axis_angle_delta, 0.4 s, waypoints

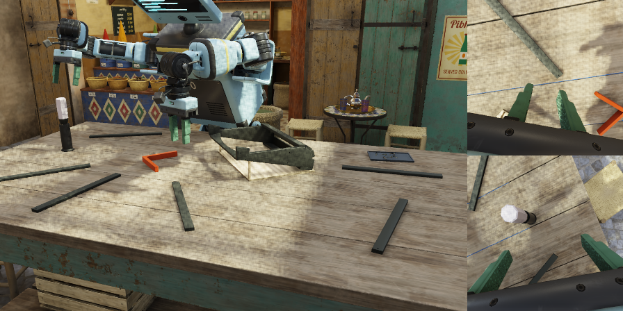R 483 -369 255, 26 0 -96, 0 -100 0, 110. L 651 327 162, 0 0 -100, -19 -98 0, 39. Base. Camera 1574 1064 498, -81 -49 -32, -51 86 -1

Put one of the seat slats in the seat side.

right position: 0.0 0.0 0.0
left position: 0.9 -0.2 -2.4; rotation: 0.01 -0.02 1.00 25.1
